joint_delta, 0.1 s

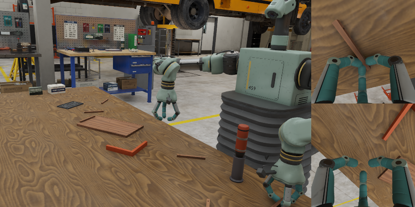R joints 78 57 -78 125 -137 120 -93, 404 -269 110, 2 -4 -100, 50 -87 4, 28, tips 0 -22 133, 19 11 133, -19 11 132. L joints 95 60 -125 127 -129 76 -34, 359 300 1, 0 0 -100, 12 -99 0, 6, tips 0 14 132, 7 -7 131, -6 -6 130. Torso joints 300. Base. Camera 1091 658 502, -54 -80 -27, -83 55 4

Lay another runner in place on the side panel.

R500500499500500501500501t500500500i500500500m500500501 L546515511524533532473494t500492495i493507493m505505496 B500500500
